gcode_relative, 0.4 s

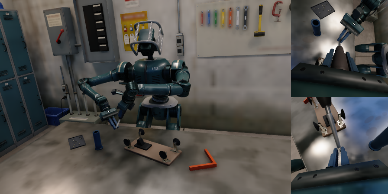R 442 -124 80, 35 62 -70, 87 -49 0, 10. L 493 -33 206, -29 -53 -80, -96 18 23, 36. Base. Camera 1493 541 677, -87 -36 -32, -35 93 -10

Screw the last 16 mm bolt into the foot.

T1 G91 G1 X-0.7 Y-1.8 Z0.7 A0.0 B0.0 C0.0 S9.8
T2 G91 G1 X0.0 Y1.0 Z1.3 A0.0 B0.0 C0.0 S0.0
